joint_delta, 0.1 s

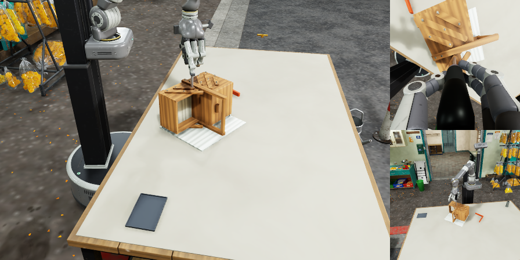R joints 27 30 -25 84 -12 82 -11, 477 -423 306, -2 -1 -100, 42 -91 0, 19, tips 0 -23 175, 30 16 177, 0 19 177, -30 95 176. Torso joints 744. Base. Camera 486 -1762 855, 1 84 -55, 100 -1 0

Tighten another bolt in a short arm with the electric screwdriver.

R500504501501502496502485t500522490i500482493m500484494r500500500
